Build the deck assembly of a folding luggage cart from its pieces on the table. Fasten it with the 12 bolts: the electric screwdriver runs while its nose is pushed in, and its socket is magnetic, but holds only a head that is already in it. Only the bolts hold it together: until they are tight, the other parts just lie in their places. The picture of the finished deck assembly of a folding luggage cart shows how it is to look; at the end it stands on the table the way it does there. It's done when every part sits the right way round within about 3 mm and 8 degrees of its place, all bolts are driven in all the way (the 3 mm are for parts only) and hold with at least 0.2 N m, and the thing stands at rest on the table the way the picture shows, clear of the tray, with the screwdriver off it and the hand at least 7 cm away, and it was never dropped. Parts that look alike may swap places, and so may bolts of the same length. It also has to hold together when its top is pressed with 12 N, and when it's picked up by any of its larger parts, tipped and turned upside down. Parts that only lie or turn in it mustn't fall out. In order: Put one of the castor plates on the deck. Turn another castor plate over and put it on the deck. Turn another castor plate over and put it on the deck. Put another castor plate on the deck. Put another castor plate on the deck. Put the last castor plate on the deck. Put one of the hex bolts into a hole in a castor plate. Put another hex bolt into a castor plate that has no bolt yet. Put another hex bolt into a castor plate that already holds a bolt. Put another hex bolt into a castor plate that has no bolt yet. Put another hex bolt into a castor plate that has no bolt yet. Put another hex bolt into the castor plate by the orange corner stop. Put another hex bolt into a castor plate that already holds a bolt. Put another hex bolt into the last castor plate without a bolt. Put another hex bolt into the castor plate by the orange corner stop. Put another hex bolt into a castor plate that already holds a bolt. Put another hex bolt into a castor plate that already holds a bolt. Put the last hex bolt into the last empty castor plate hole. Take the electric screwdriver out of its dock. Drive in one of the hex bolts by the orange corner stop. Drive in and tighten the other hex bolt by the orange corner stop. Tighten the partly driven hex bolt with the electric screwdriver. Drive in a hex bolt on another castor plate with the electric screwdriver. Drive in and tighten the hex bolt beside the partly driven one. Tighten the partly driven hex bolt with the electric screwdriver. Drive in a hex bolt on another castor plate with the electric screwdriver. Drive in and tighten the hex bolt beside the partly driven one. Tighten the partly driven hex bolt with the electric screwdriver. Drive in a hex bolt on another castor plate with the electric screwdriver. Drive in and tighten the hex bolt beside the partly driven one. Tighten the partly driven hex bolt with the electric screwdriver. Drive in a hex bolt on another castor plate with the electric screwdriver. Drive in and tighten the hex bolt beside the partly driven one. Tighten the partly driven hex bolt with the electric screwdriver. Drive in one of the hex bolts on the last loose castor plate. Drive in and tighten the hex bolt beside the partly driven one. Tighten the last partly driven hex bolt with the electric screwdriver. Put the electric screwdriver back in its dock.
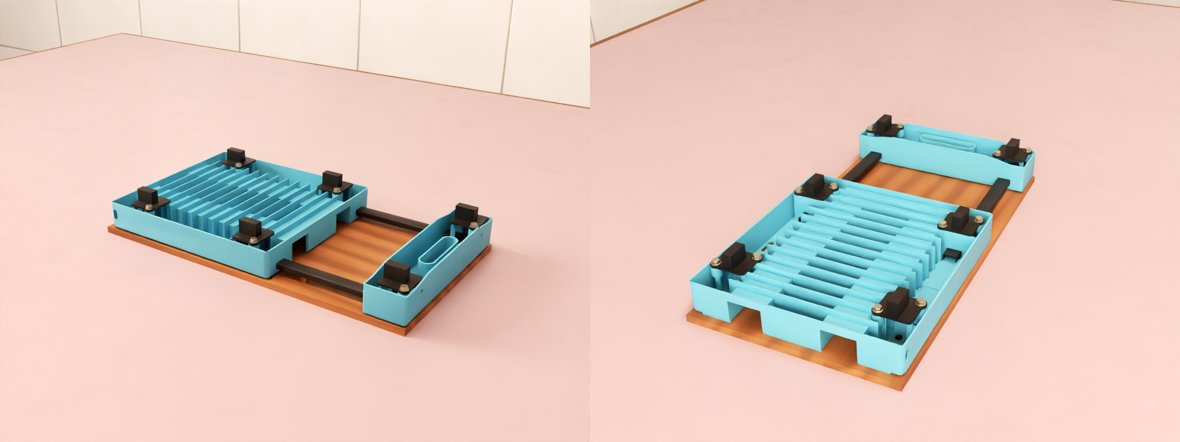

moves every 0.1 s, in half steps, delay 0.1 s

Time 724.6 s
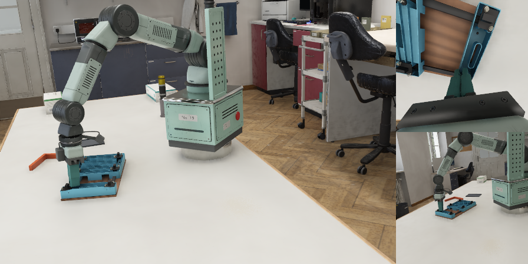C518 R389644564494600497549501413006e431524603

hold
hold
hold
hold
hold
hold
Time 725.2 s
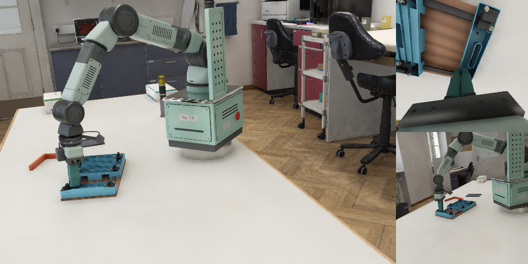C518 R389644564494600497549501413006e431524603

hold
hold
hold
hold
hold
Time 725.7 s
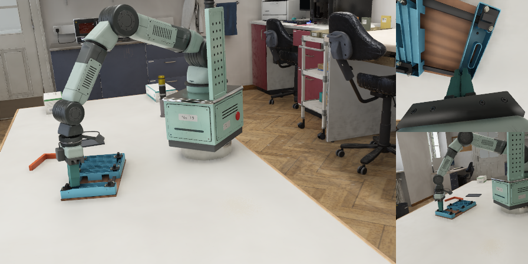C518 R389644564494600497549501413006e431524603

hold
hold
hold
hold
hold
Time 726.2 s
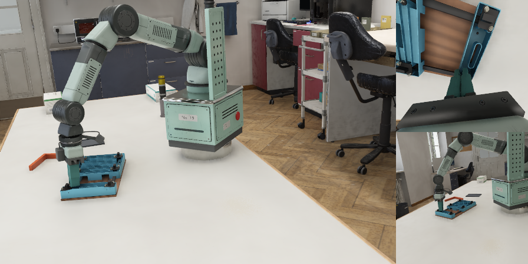C518 R389644564494600497549501413006e431524603

hold
hold
hold
hold
hold
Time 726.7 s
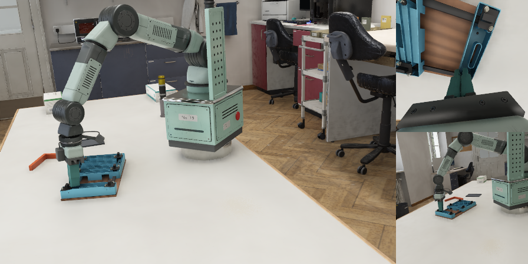C518 R389644564494600497549501413006e431524603

hold
hold
hold
hold
hold
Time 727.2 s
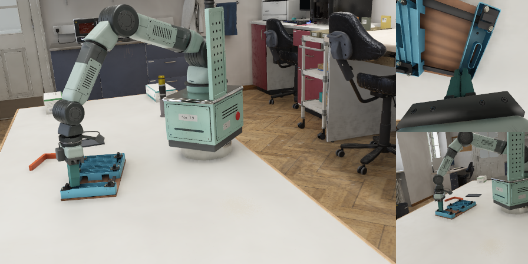C518 R389644564494600497549501413006e431524603

hold
hold
hold
hold
hold
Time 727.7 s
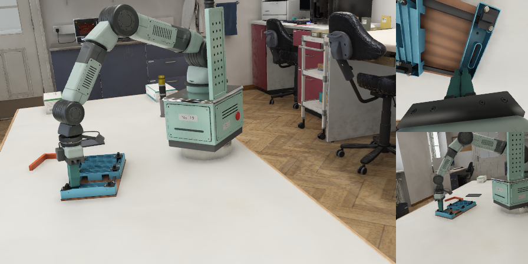C518 R389644564494600497549501413006e431524603

hold
hold
hold
hold
hold
hold
